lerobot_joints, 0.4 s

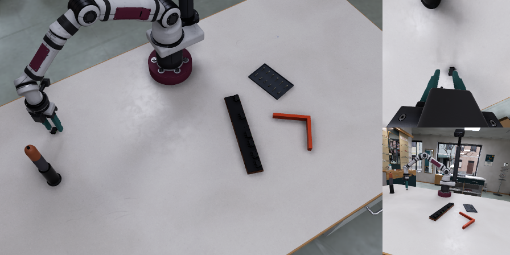R joints 84 54 76 -16 59 -58, 57 -489 44, 0 2 -100, -66 -75 -1, 32. Camera 888 -409 1184, -44 25 -86, 50 86 -1
{"j1.pos": 83.5, "j2.pos": 53.8, "j3.pos": 76.0, "j4.pos": -16.4, "j5.pos": 59.4, "j6.pos": -58.5, "grip.pos": 40}

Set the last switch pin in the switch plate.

{"j1.pos": 85.2, "j2.pos": 57.3, "j3.pos": 73.2, "j4.pos": -16.3, "j5.pos": 57.6, "j6.pos": -59.2, "grip.pos": 40}
